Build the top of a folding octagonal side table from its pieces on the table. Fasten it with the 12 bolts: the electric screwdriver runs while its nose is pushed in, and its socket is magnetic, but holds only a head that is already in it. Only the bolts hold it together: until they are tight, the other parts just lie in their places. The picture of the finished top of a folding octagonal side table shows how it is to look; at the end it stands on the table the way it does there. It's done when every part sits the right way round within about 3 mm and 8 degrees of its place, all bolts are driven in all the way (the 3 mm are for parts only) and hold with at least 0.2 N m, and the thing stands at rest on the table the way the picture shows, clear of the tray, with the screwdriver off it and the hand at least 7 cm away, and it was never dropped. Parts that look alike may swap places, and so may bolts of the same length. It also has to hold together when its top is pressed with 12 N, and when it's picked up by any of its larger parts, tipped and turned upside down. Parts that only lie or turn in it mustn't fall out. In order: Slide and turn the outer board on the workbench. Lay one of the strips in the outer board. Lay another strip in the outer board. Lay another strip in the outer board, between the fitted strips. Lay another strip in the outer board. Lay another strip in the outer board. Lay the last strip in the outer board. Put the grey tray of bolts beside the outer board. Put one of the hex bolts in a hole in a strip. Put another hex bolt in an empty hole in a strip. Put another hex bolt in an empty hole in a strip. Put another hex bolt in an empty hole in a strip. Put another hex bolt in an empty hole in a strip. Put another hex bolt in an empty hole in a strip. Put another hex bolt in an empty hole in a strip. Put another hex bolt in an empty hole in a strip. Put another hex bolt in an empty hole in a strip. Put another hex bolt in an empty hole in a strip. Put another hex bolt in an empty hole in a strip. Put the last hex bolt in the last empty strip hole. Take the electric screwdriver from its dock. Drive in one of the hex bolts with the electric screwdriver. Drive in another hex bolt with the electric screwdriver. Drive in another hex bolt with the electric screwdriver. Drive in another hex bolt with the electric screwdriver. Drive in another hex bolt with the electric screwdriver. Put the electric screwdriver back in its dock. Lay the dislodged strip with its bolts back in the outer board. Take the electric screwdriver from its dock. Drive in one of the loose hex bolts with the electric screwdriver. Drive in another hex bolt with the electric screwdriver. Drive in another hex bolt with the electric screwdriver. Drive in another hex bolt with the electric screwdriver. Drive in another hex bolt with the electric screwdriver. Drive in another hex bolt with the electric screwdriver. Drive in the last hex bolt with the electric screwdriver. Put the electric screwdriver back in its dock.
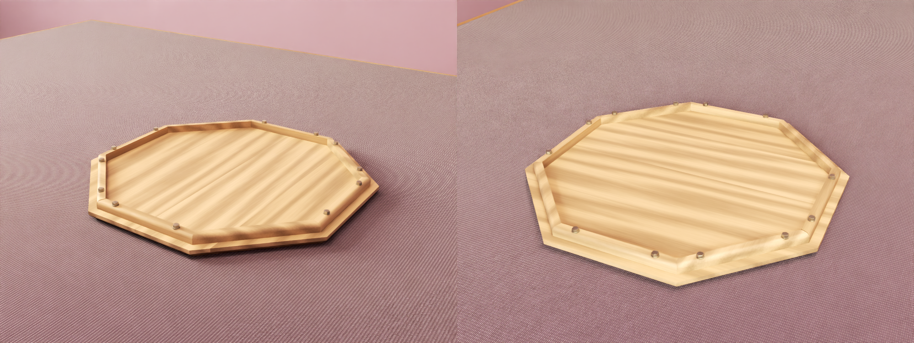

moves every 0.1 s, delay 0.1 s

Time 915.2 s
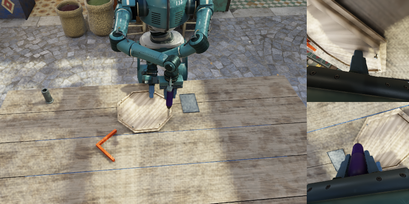C548 R521722458501600500400501491033e458665500 L497760494497576435590530531000e560677514

hold
R499508499
hold
hold
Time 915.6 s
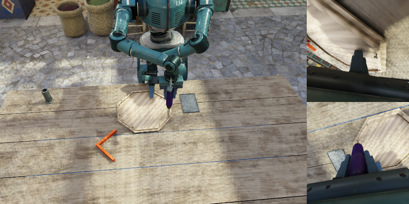C548 R521722458501600500400501490033e458665500 L497760494497576435590530531000e560677514

R499508499
hold
R499509499
hold
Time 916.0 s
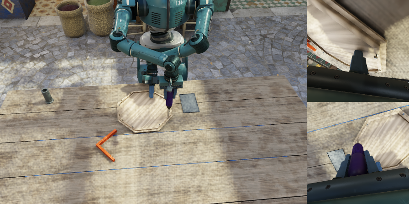C548 R521722458501600500400501490033e458665500 L497760494497576435590530531000e560677514

hold
hold
hold
hold
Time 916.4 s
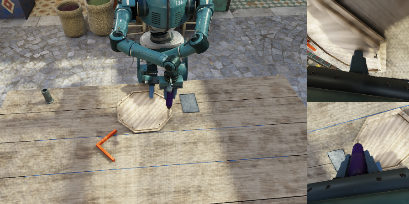C548 R521722458501600500400501490033e458665500 L497760494497576435590530531000e560677514

hold
hold
hold
hold
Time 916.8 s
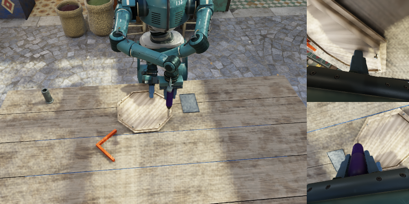C548 R521722458501600500400501490033e458665500 L497760494497576435590530531000e560677514

hold
hold
hold
hold
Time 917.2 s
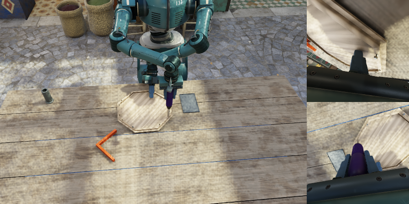C548 R521722458501600500400501490033e458665500 L497760494497576435590530531000e560677514

hold
hold
hold
hold
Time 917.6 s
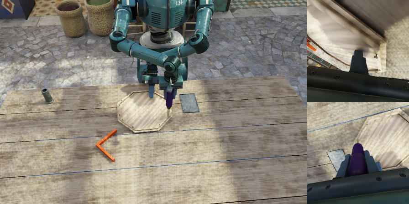C548 R521722458501600500400501490033e458665500 L497760494497576435590530531000e560677514

hold
hold
hold
hold
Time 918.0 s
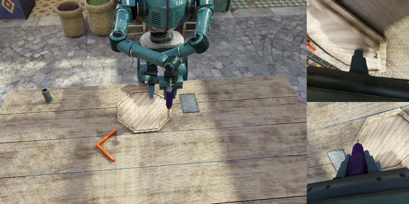C548 R521722458501600500400501490033e458665500 L497760494497576435590530531000e560677514

hold
R499506499
R500503500
R500500500
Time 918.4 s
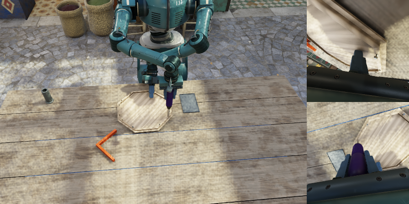C548 R521722458501600500400501490033e458665500 L497760494497576435590530531000e560677514

R500498500
R499499499
hold
hold
